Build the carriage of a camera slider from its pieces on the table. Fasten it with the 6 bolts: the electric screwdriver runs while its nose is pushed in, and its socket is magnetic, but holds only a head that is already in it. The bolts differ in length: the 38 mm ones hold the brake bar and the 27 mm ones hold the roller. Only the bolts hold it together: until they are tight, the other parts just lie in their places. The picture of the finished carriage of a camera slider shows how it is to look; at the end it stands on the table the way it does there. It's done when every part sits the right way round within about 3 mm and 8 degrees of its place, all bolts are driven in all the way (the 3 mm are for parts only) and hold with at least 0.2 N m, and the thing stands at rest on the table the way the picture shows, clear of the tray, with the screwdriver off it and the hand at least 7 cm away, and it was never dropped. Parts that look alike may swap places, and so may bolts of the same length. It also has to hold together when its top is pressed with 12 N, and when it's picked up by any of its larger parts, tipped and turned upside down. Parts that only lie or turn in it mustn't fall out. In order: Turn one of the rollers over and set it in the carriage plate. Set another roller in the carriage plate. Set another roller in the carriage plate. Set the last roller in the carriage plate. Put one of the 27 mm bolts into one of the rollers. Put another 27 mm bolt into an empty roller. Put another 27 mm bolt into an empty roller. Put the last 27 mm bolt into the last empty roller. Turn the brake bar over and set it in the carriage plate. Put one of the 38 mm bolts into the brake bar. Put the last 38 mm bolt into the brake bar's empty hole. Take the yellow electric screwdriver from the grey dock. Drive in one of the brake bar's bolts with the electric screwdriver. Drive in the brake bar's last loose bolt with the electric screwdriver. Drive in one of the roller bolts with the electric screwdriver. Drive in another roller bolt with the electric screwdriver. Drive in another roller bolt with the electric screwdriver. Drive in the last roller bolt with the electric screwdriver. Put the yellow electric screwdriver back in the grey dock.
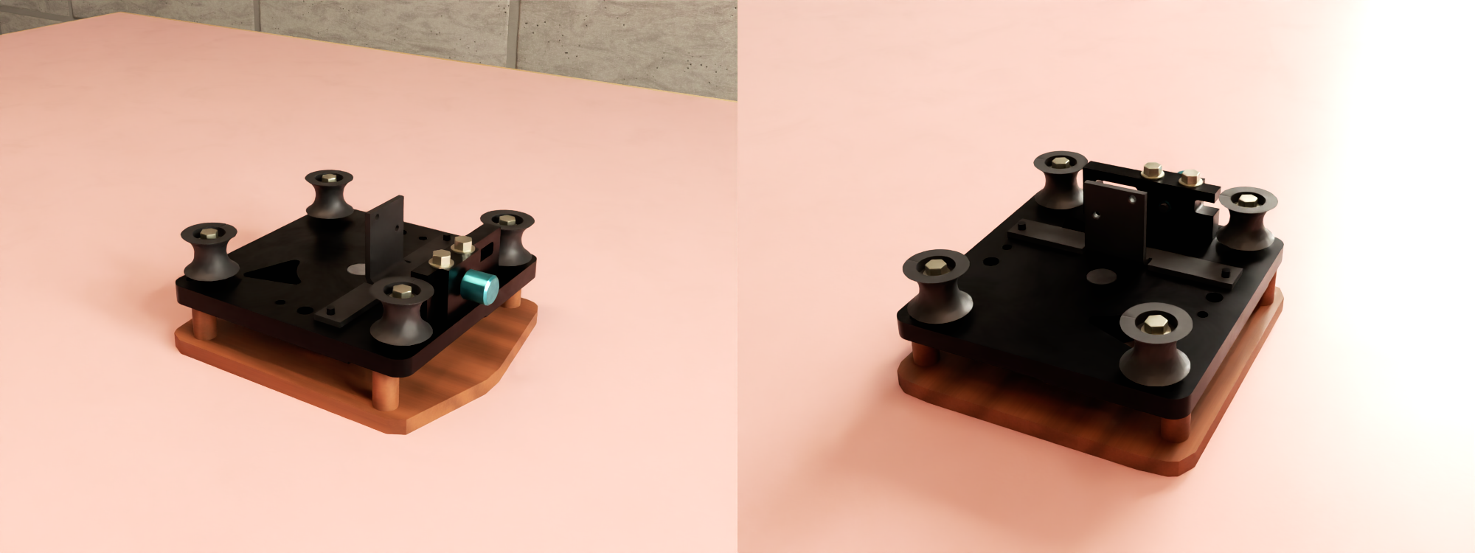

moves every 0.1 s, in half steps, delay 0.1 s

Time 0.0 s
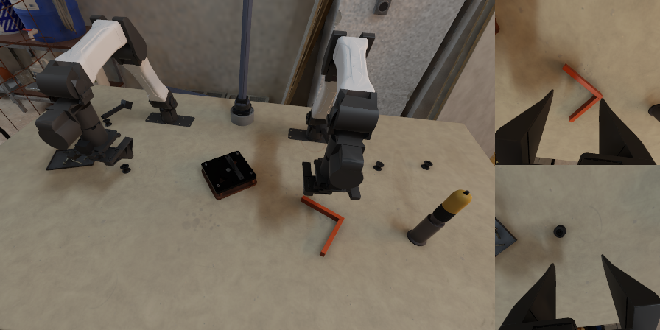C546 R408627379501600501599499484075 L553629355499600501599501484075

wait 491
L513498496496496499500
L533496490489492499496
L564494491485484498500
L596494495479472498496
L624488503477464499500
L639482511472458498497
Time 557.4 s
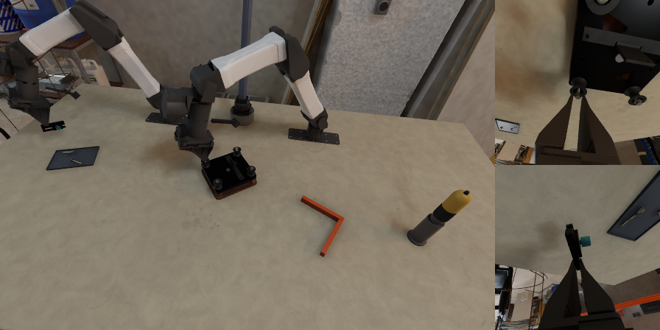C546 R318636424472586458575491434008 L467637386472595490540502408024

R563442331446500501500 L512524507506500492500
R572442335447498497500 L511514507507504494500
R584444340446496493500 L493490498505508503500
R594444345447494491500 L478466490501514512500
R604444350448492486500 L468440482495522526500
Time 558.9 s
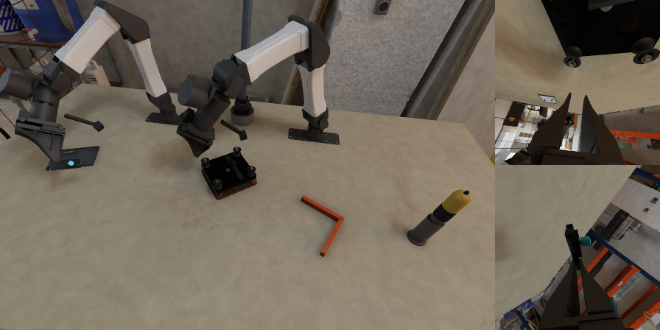C546 R372621365505549413571437469008 L463626381436577497503498400021

R667430465468466462500 L481434485460546554500
R669428479469464459500 L486434487457546552500
R673430493473462458500 L489434493455544551500
R678430504475460457500 L494434495455544551500
R680430516479458458500 L498434499452542550504
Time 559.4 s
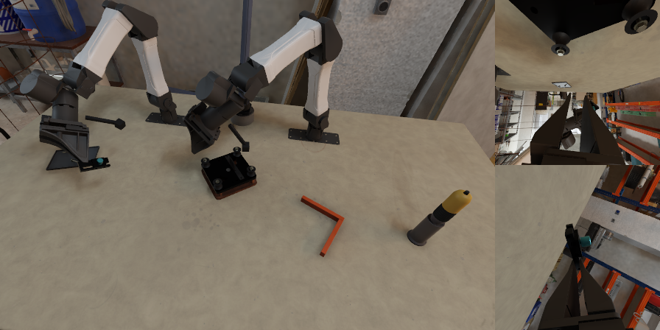C546 R399615360529535411560421489008 L463621379421561500484480403021

R677432529481456458500 L500434500450540548500
R673434543486454458500 L503432503450540548500
R667436557488454458500 L506430507447538547500
R663440571492452459500 L510430512445538547500
R656442583494450460500 L513430515445536546500
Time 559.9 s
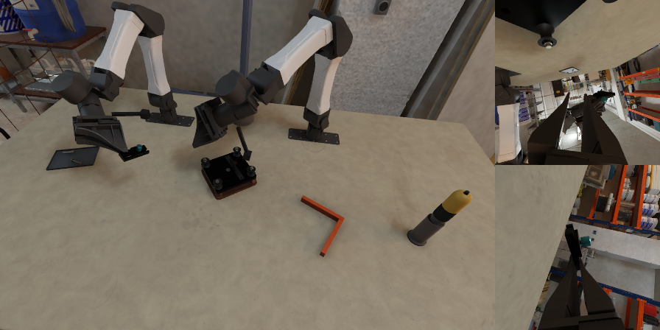C546 R426608365554521419543410505008 L464615380410544505474457414025

R649444596497446461500 L516432520443536546500
R640444607501444462500 L519432523442534544503
R633448617504444463500 L524434526442534544500
R625456628506442465500 L527436529440532543497
R619464636509442468500 L531436533440530543500
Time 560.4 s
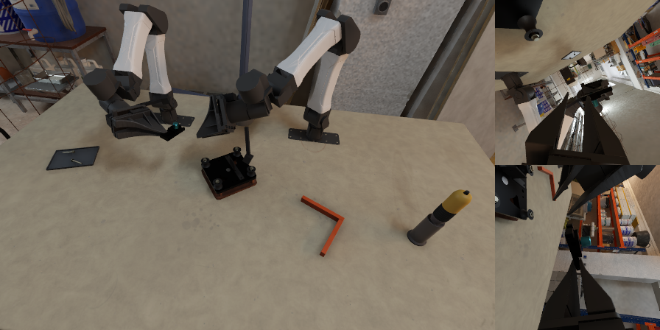C546 R450602379577510437522403512008 L468609383405528511472433432028

R607470635510442472500 L534440536440530543500
R592474629510446476500 L537442539437528541500
R576478617509452481500 L540446544437528541500
R559482601508460485500 L543448548437526540500
R541486584505468488500 L546450551437526540504
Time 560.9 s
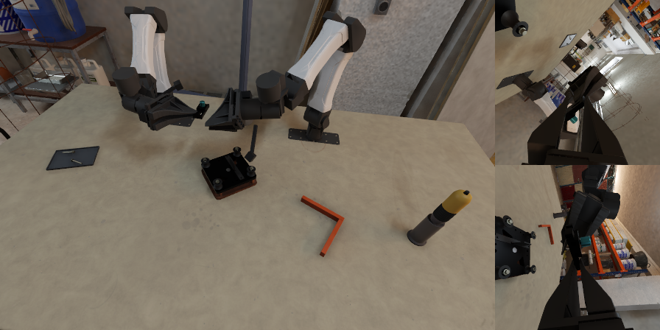C546 R467600398592502461505400508008 L474604388403515518479413455025

R527490565504476493500 L547452555437526540500
R517492545 L549454554436524538500
L549458554436522538500
R507494523 L547464553439516535500
L538474549444512531500
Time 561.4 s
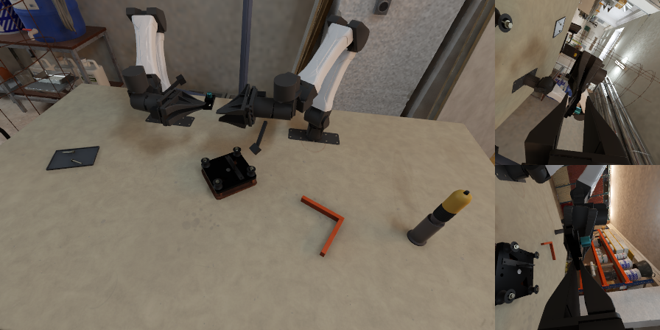C546 R471599406596499471501400505008 L481600395403505525491402483029

L517488545457510523503
L497496538466510518500
L477488530475508514495
L469482522481508512500
L470488513
